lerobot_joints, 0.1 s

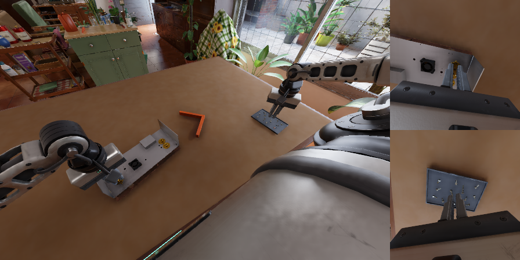R joints 44 98 -72 85 -80 63 -134, 284 -602 41, 0 1 -100, 87 49 1, 7. L joints 61 32 -75 114 -113 99 -89, 363 85 58, 0 -1 -100, -23 97 -1, 10. Torso joints 362. Base. Head -33 50. Camera 105 -42 470, 54 -35 -77, -55 -84 0
{"right_j1.pos": 44.0, "right_j2.pos": 98.4, "right_j3.pos": -72.0, "right_j4.pos": 85.0, "right_j5.pos": -80.2, "right_j6.pos": 63.0, "right_j7.pos": -134.3, "right_grip.pos": 6, "left_j1.pos": 60.6, "left_j2.pos": 31.5, "left_j3.pos": -74.9, "left_j4.pos": 114.1, "left_j5.pos": -113.3, "left_j6.pos": 98.5, "left_j7.pos": -89.2, "left_grip.pos": 9, "t1.pos": 361.7, "forward.pos": 0.0, "left.pos": 0.0, "turn_left.pos": 0.0, "pan.pos": -33.1, "tilt.pos": 49.9}

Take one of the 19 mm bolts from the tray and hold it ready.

{"right_j1.pos": 44.0, "right_j2.pos": 98.3, "right_j3.pos": -72.0, "right_j4.pos": 85.0, "right_j5.pos": -80.2, "right_j6.pos": 63.0, "right_j7.pos": -134.2, "right_grip.pos": 8, "left_j1.pos": 60.6, "left_j2.pos": 31.5, "left_j3.pos": -74.8, "left_j4.pos": 114.1, "left_j5.pos": -113.2, "left_j6.pos": 98.5, "left_j7.pos": -89.2, "left_grip.pos": 0, "t1.pos": 361.7, "forward.pos": 0.0, "left.pos": 0.0, "turn_left.pos": 0.0, "pan.pos": -33.0, "tilt.pos": 49.9}
